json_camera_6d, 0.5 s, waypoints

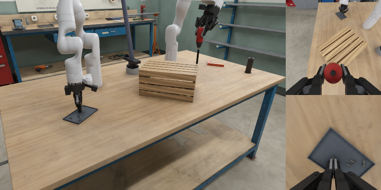R -312 63 1017, 0 90 44, 24 43 -87, 2. L 319 -348 1128, -45 89 9, -57 -36 74, 37. Camera 534, 0 -90 -44
{"right": {"position": [-0.312, 0.063, 1.017], "rotation": [0.972, -0.101, 0.212, 0.235, 0.429, -0.872], "gripper": 0.002}, "left": {"position": [0.319, -0.348, 1.128], "rotation": [-0.687, -0.286, -0.668, -0.568, -0.363, 0.739], "gripper": 0.037}}

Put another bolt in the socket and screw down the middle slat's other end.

{"right": {"position": [-0.312, 0.063, 1.017], "rotation": [0.972, -0.101, 0.212, 0.235, 0.429, -0.872], "gripper": 0.000}, "left": {"position": [0.319, -0.341, 1.131], "rotation": [-0.687, -0.286, -0.668, -0.568, -0.362, 0.739], "gripper": 0.027}}
